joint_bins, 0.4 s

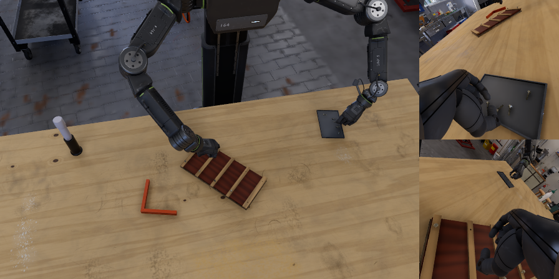R joints 70 45 -102 77 124 -51 -88, 487 -191 77, 0 0 -100, -15 99 0, 12, tips 14 22 90, 14 56 92, 5 36 62, -8 34 55, -18 33 50. L joints 47 71 -90 72 -35 46 96, 390 400 31, -22 -17 -96, -63 78 0, 5, tips 15 -27 90, 15 -52 92, 5 -37 62, -8 -34 55, -18 -33 50. Torso joints 786. Base. Camera 1147 -314 1200, -54 11 -84, 18 98 1

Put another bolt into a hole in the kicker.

128 128 128 128 128 128 128 37 128 128 128 128 128 128 128 128 128 128 128 128 128 128 128 118 119 130 120 134 121 118 17 128 128 128 128 128 128 128 128 128 128 128 128 128 128 128 128 128 128 128
